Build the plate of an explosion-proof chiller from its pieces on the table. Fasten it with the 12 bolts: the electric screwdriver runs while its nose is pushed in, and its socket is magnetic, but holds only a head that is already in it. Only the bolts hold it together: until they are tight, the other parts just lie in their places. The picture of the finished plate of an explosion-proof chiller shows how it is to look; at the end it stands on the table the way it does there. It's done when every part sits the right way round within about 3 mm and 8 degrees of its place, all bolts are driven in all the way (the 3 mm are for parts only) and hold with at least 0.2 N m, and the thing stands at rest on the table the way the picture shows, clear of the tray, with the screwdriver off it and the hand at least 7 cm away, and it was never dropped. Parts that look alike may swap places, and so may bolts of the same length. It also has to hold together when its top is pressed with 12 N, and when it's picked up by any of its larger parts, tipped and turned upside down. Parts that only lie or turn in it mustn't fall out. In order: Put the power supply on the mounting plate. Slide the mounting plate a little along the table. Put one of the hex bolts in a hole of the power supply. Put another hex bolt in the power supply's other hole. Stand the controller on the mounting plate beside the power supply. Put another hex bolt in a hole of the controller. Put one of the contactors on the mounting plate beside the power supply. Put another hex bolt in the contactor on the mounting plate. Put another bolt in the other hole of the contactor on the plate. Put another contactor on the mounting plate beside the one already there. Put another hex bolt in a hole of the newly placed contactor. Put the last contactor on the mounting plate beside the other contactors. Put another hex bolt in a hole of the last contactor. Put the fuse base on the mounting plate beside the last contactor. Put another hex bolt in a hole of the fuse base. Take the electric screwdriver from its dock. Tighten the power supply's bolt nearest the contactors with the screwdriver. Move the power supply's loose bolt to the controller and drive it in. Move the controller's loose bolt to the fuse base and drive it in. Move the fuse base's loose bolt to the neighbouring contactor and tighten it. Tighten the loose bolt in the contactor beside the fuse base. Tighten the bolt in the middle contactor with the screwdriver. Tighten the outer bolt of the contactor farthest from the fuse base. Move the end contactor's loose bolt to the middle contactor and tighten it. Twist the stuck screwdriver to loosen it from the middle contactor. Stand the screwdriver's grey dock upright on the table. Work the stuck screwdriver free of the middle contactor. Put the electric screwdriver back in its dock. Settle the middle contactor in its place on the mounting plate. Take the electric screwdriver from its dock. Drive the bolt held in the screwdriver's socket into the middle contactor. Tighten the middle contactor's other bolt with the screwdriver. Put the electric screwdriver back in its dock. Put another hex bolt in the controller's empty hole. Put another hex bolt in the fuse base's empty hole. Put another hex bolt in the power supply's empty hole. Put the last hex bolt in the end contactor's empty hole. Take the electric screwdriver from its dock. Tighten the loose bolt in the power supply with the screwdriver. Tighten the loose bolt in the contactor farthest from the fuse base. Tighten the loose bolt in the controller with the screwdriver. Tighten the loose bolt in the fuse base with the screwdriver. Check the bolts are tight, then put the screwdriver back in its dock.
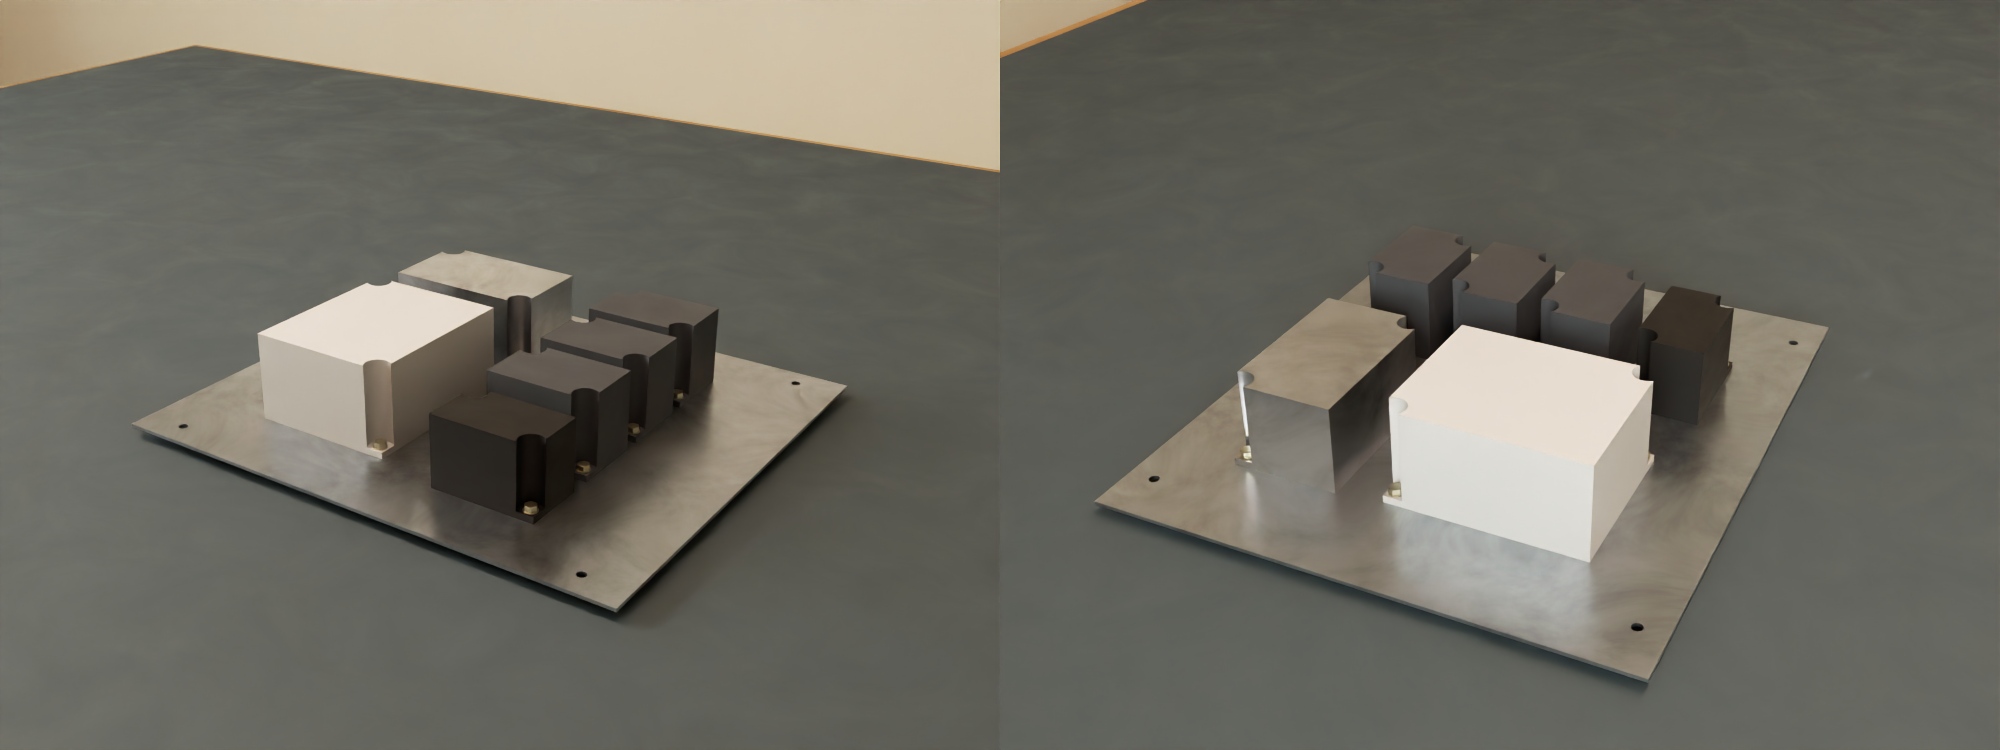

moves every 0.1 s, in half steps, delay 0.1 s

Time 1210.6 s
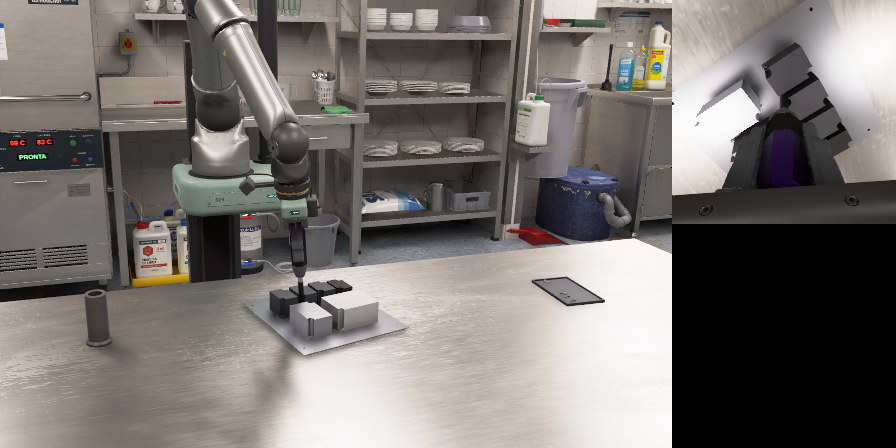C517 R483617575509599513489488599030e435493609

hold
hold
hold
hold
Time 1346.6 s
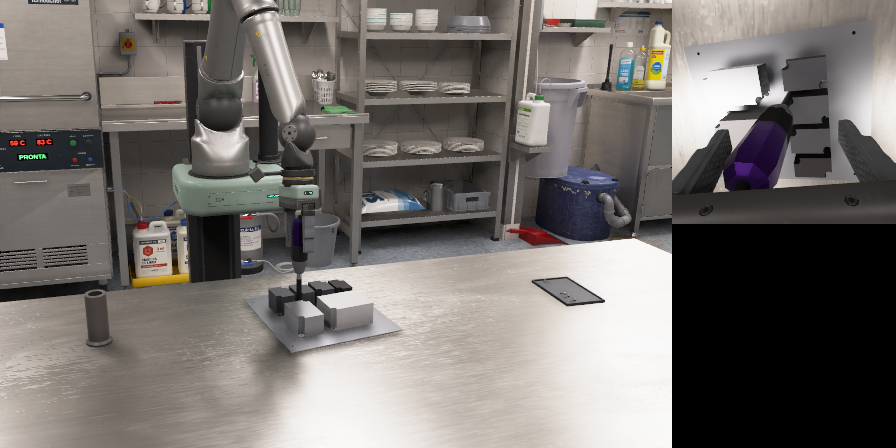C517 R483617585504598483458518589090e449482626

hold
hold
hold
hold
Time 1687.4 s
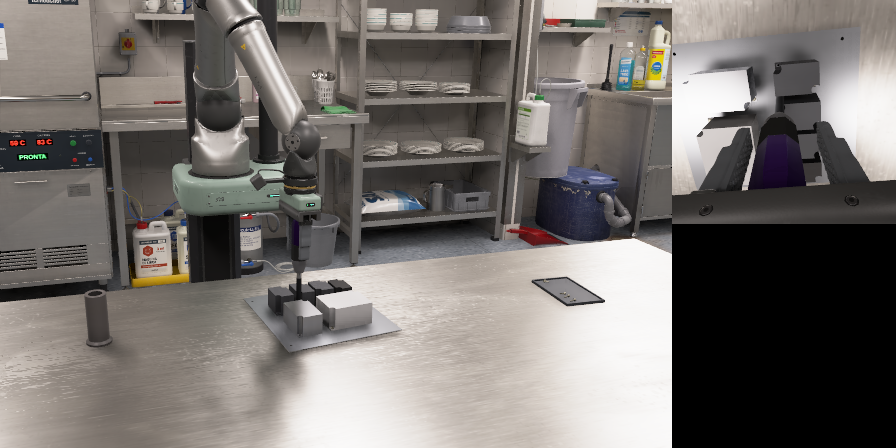C517 R482619584499600498455501590054e439489614

hold
hold
hold
hold
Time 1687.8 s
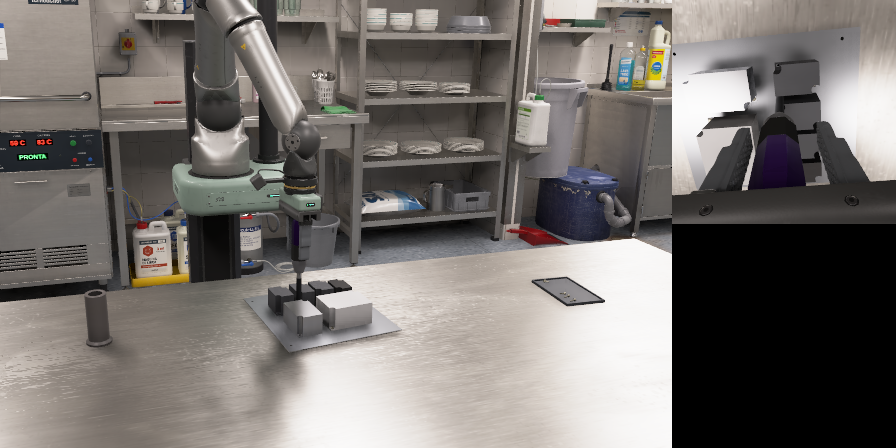C517 R482619584499600498455501590054e439489614

hold
hold
hold
R499504498502500499460
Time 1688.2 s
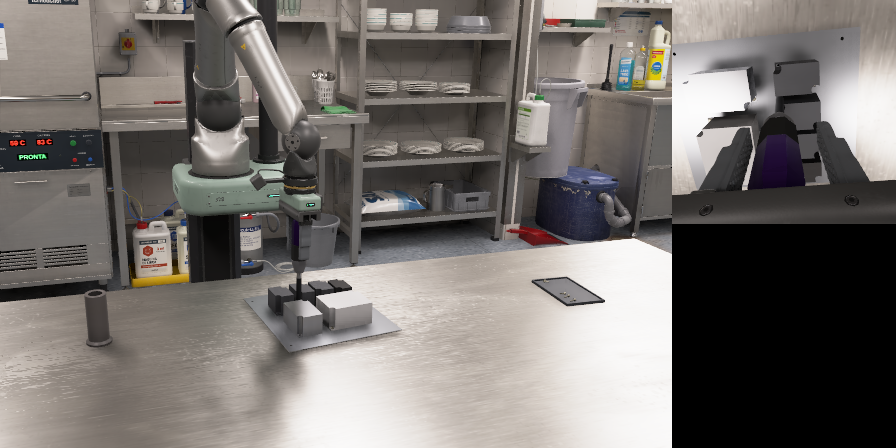C517 R482619584499600498455501590054e439489614

R499504498502500499460
R499504498501500502460
R496504508503500503490
R497504505504500502490
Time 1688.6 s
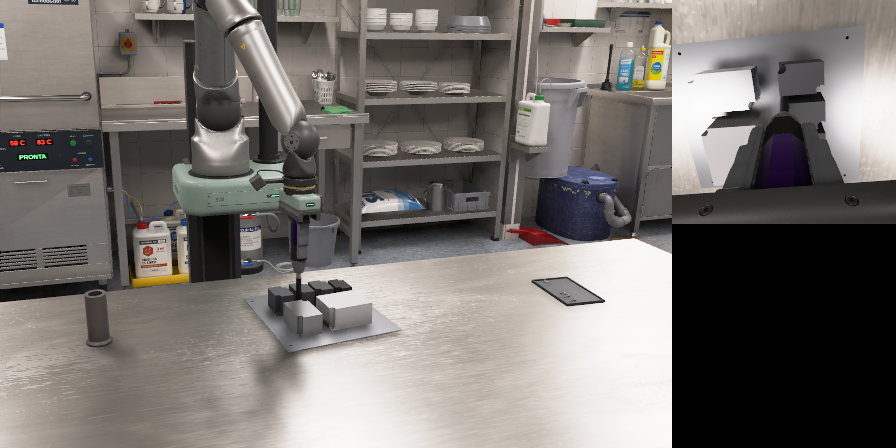C517 R482619583499600496456503590030e439488615

R497504505507500502470
hold
hold
hold
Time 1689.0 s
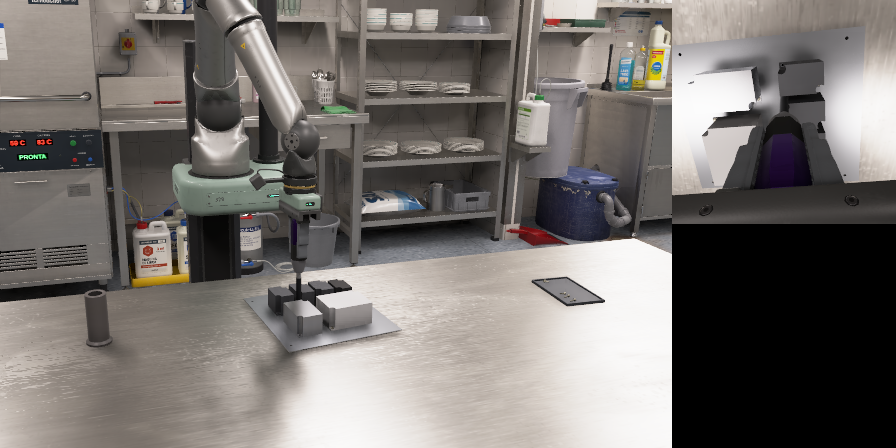C517 R482619583500600496456503590031e439488615

hold
hold
hold
hold
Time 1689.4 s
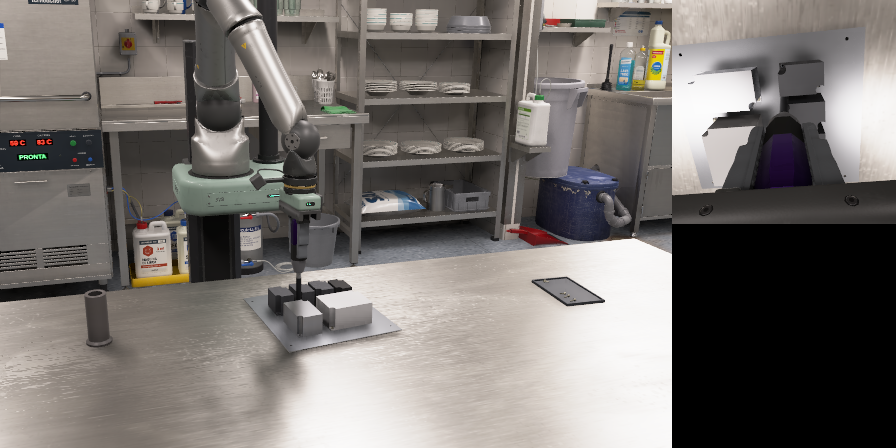C517 R482619583499600496456503590030e439488615

hold
R498504507506500500500
hold
R498508507
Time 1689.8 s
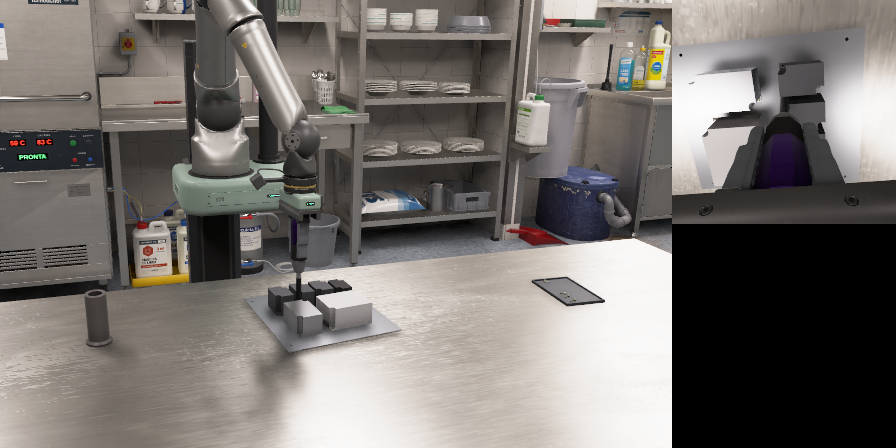C517 R482619583499600496456503590030e439488615

hold
R498508507
R498512507
R500512506
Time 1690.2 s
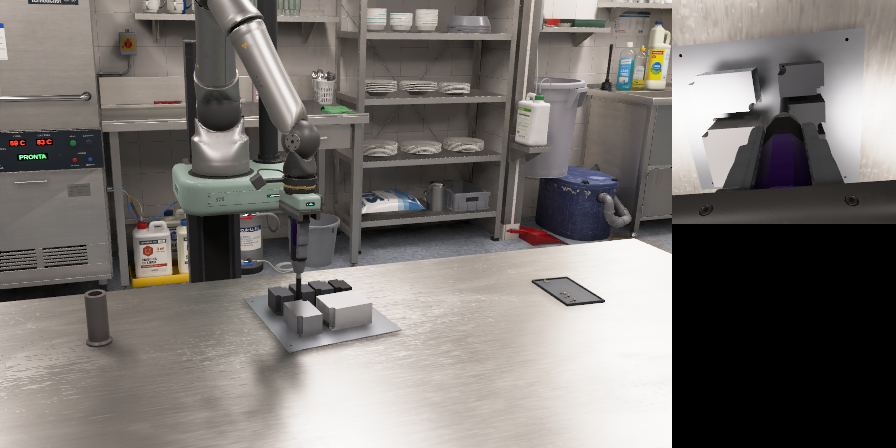C517 R482619583499600496456503590030e439488615

R501512507506500500500
R499512508
R499514508
hold
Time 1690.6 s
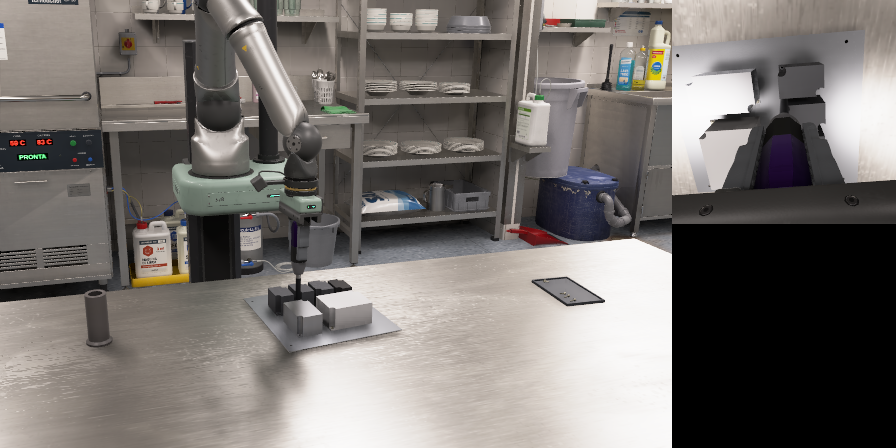C517 R482620582497600498455501589031e439490613

R499516511
R498516510
R498514510
hold
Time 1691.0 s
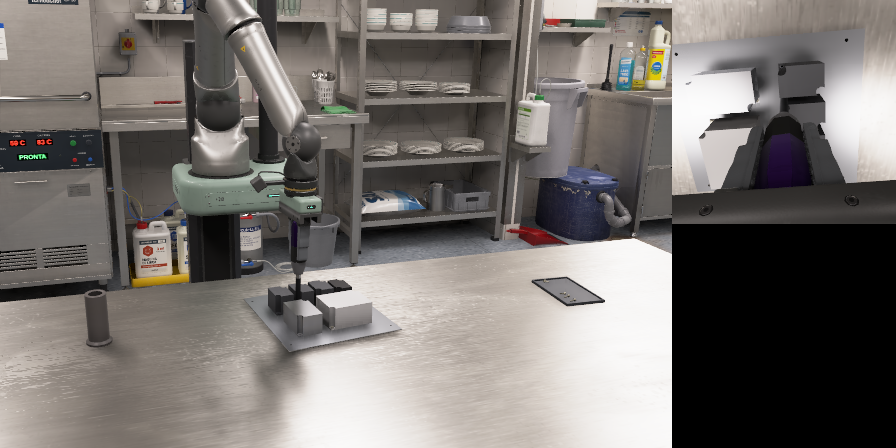C517 R482620582498600499455500589032e439490613

R496516508
hold
R495514510
hold
